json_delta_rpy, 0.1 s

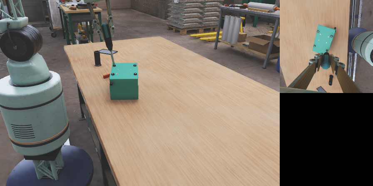R 139 -364 304, 21 -14 -97, -24 95 -19, 33. Base. Camera -928 -573 538, 89 4 -46, 5 -100 0

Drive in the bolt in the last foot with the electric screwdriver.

{"arm": {"position": {"x": 0.1, "y": -0.1, "z": -1.6}, "grip": 0.11}}
